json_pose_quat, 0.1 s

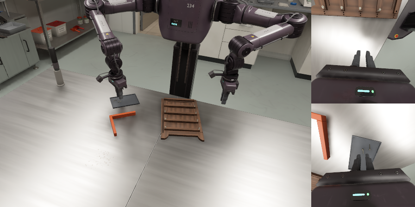R 457 -227 805, -9 5 -99, -54 -84 1, 14. L 366 299 862, 0 0 -100, -97 -26 0, 16. Base. Camera 1314 248 1490, -76 -24 -60, -33 94 4
{"right": {"position": [0.457, -0.227, 0.805], "rotation": [0.010, -0.958, 0.281, 0.050], "gripper": 0.014}, "left": {"position": [0.366, 0.299, 0.862], "rotation": [0.001, -0.794, 0.608, 0.000], "gripper": 0.016}, "base": [0.000, 0.000, 0.000]}

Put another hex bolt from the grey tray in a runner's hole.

{"right": {"position": [0.461, -0.230, 0.798], "rotation": [0.011, -0.958, 0.281, 0.051]}}
